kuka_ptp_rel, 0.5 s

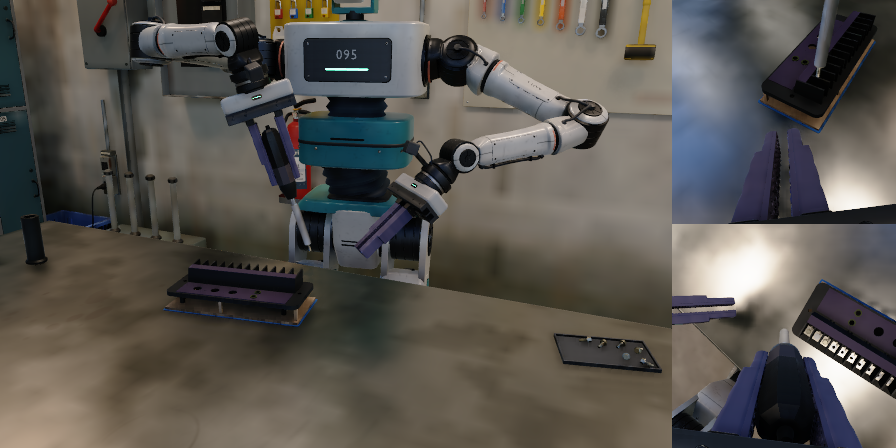R joints 98 30 -92 95 -71 78 42, 453 -43 262, -8 29 -95, 35 -89 -30, 33. L joints 33 64 -62 125 -124 34 9, 426 109 121, 42 -63 -65, -78 -62 9, 9. Torso joints 396. Base. Camera 1460 332 495, -92 -25 -29, -26 97 0

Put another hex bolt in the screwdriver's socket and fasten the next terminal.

R: PTP_REL {A1 5.51, A2 -3.39, A3 -6.77, A4 3.25, A5 -5.44, A6 5.36, A7 24.57}
R: GRIP(0.0)
L: PTP_REL {A1 5.42, A2 5.64, A3 2.27, A4 -7.95, A5 21.64, A6 11.89, A7 14.81}
L: GRIP(9.6)
